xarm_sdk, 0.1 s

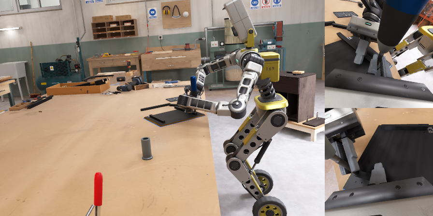R 436 131 23, 36 73 -58, 90 -44 1, 0. L 383 159 55, -26 -87 -43, -95 30 -4, 10. Base. Camera 317 1846 521, 15 -95 -26, -99 -13 -8
right.set_servo_cartesian([436.1, 131.3, 22.7, 179.5, -54.7, 64.2])
right.set_gripper_position(0)
left.set_servo_cartesian([383.2, 158.9, 54.6, -175.1, -64.3, -111.9])
left.set_gripper_position(80)
base.move(0.0, 0.0, 0.0)

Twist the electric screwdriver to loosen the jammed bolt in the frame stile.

right.set_servo_cartesian([435.3, 127.2, 1.2, 180.0, -51.9, 63.3])
left.set_servo_cartesian([384.0, 161.3, 56.1, -175.5, -64.3, -95.8])
left.set_gripper_position(2)
